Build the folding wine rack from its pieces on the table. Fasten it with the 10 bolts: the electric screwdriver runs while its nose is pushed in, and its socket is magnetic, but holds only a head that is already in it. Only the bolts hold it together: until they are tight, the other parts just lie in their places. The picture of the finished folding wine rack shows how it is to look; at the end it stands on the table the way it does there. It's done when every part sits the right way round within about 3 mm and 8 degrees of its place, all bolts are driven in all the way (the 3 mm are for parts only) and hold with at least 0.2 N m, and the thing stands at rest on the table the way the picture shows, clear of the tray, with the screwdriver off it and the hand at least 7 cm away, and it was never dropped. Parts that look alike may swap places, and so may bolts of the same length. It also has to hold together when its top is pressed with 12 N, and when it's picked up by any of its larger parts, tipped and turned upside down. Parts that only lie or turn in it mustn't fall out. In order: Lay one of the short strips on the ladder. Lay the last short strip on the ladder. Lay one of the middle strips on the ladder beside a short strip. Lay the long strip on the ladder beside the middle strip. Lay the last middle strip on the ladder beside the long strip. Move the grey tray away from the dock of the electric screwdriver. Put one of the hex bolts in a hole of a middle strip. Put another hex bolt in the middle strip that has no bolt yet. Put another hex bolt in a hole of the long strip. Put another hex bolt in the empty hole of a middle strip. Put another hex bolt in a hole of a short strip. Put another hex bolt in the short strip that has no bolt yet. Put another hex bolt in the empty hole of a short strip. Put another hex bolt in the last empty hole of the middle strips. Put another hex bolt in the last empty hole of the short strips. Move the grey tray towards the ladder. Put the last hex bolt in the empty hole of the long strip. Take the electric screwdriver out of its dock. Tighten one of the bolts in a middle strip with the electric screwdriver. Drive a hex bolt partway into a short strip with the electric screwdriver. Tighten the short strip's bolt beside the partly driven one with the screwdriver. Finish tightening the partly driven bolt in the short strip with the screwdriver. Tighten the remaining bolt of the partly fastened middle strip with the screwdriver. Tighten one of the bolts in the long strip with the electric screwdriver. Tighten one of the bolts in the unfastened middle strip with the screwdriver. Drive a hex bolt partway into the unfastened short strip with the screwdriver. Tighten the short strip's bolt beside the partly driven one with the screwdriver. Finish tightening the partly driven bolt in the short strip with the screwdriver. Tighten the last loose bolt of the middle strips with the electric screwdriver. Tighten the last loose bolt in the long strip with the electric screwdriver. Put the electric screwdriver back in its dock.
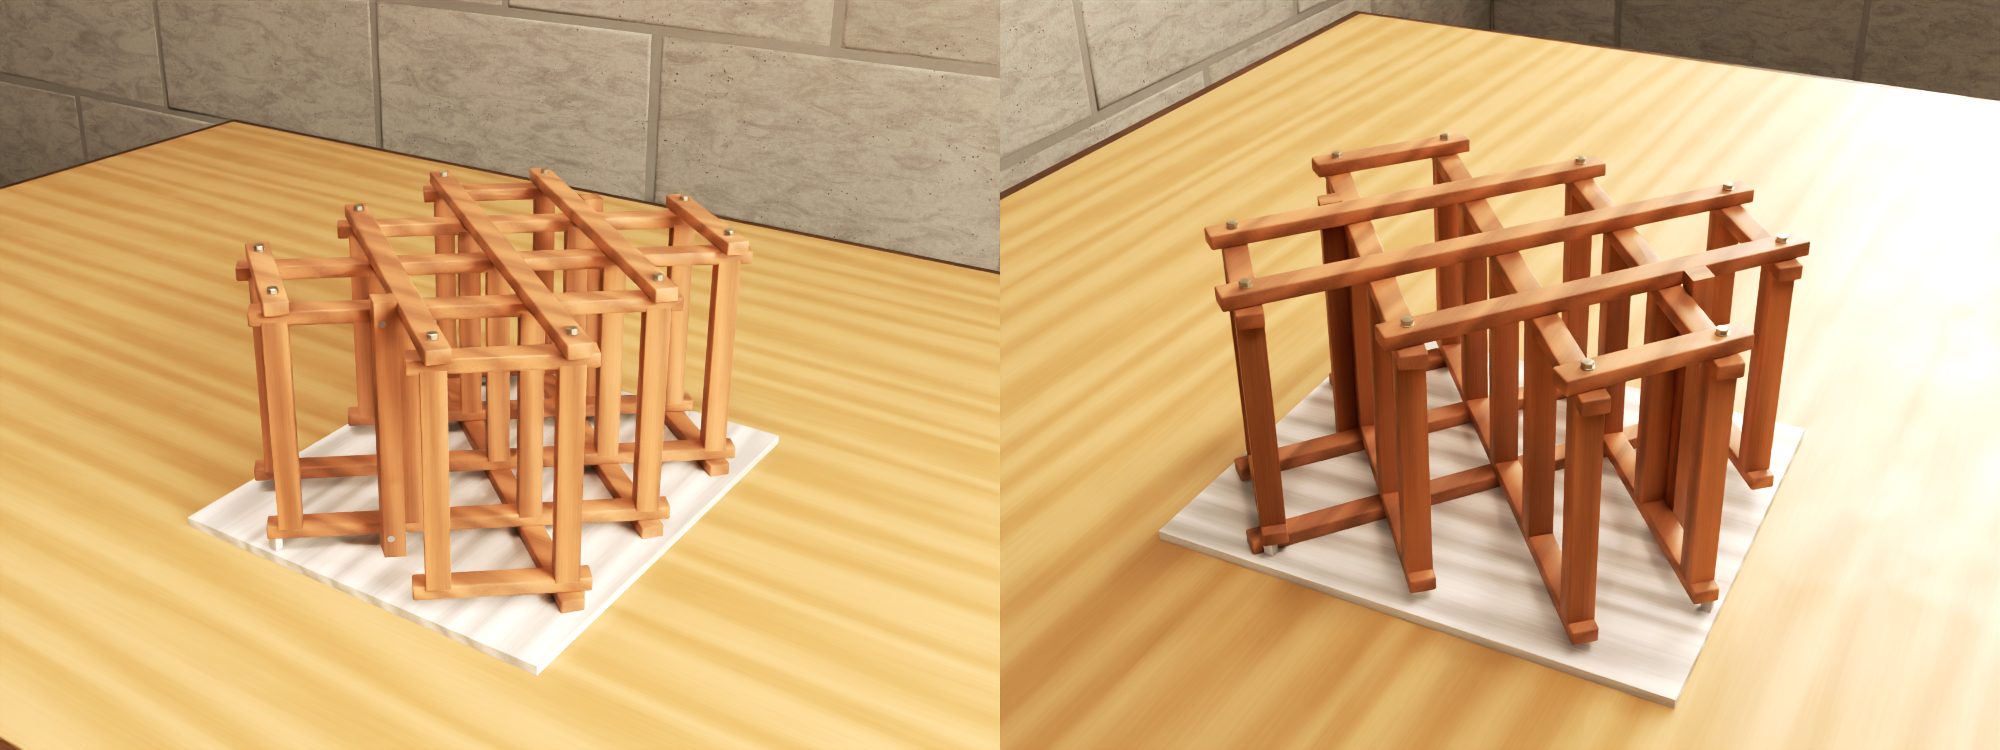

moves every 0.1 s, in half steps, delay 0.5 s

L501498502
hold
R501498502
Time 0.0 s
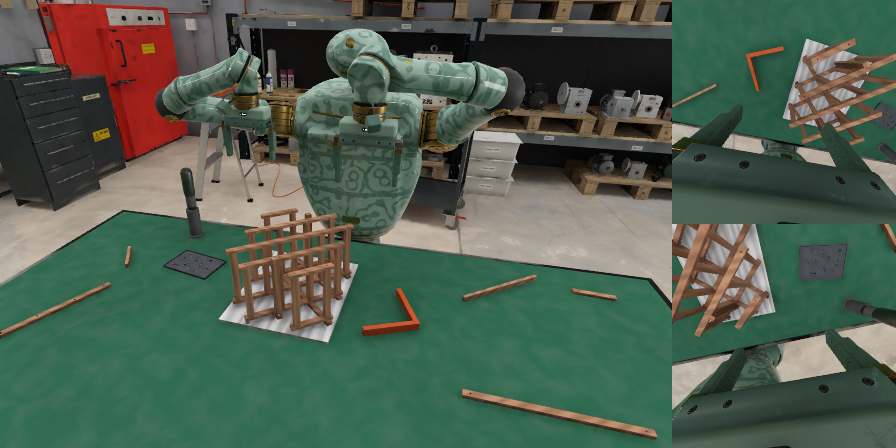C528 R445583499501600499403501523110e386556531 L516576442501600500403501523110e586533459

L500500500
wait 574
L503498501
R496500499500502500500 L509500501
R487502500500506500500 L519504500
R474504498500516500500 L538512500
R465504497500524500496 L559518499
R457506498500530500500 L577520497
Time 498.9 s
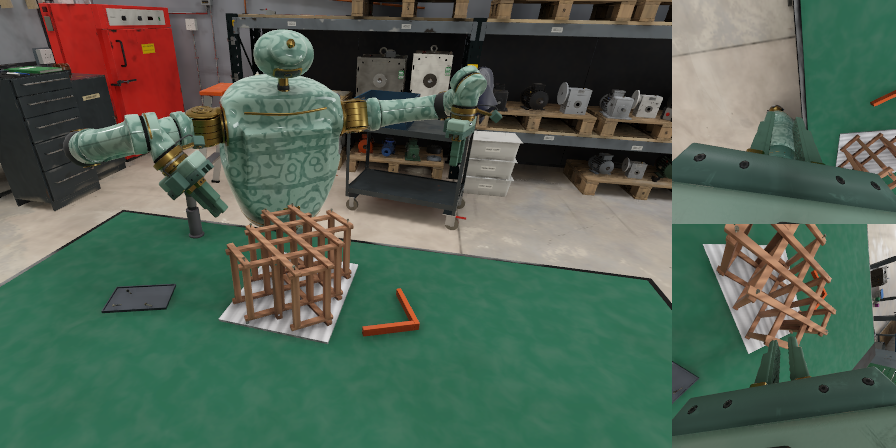C528 R434597441562579495577439481013e344573486 L587592519500600500444500417026e593564586

R427514508473478509500
R427518508473478509500
R427520508473476509500
R427520510473476509500e480494560
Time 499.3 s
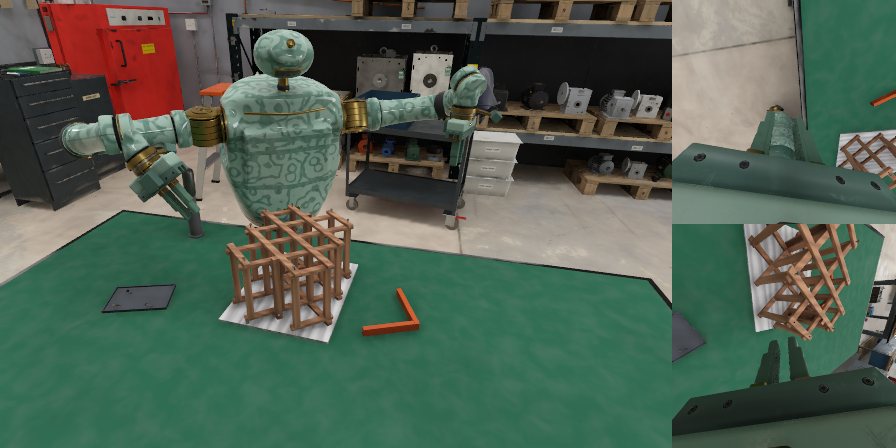C528 R420599442560579490580440504013e337572495 L587591519500600500444500417026e593564586

R429520514474476511500
R430522517474478511500
R430528517474478511500
R426532519474476511500
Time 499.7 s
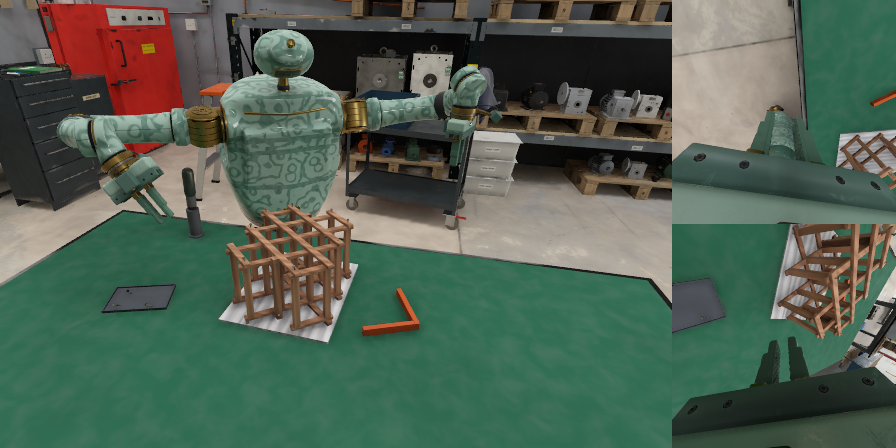C528 R405602443558580483580448529013e331570508 L587592519500600500444500417026e593564586

R426534519475476513500e493500555
R429540520477478512500
R432546523477478512500
R437556526477478514500
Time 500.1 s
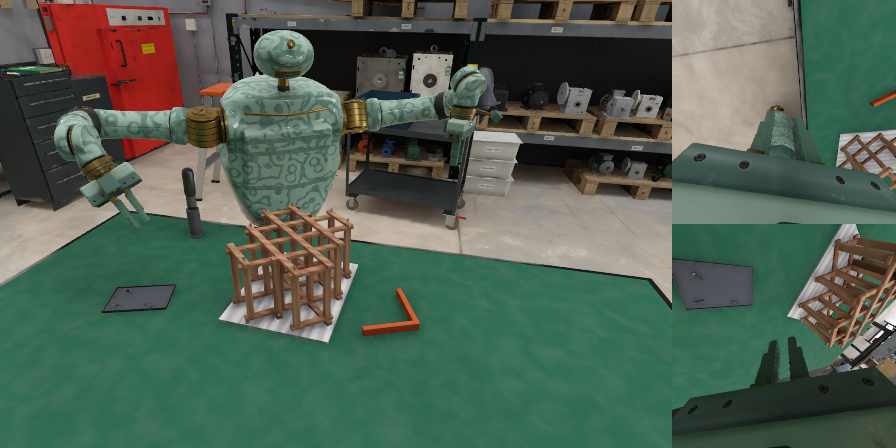C528 R389607446555580477577462552013e327568521 L587592519500600500444500417026e593564586

R444566523477480514500
R456576515482482510500e501516521
R468584506486486509500
R487586498490490508500
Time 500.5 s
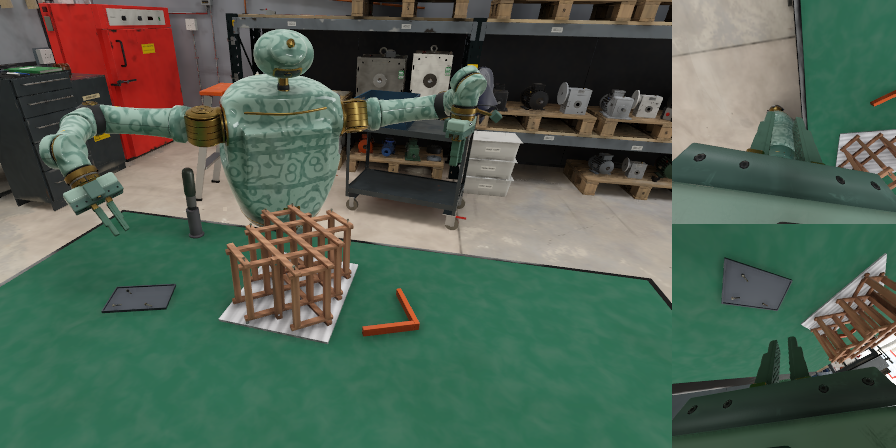C528 R372617450553580471567482572013e325567536 L587592519500600500444500417026e593564586

R505580496
R515566493
R518552490498500501500
R514534491e499514479
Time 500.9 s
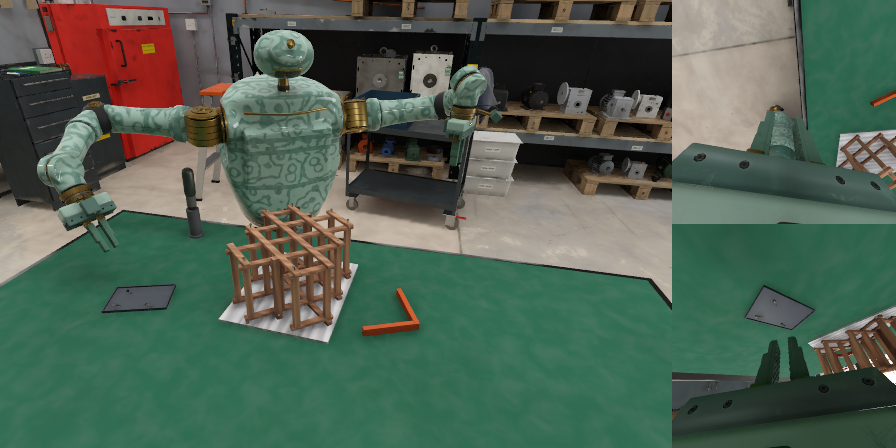C528 R362633453550580466558498582013e325570541 L587592519501600500444501417026e593564586

R506518494
R502508499
hold
R500500500
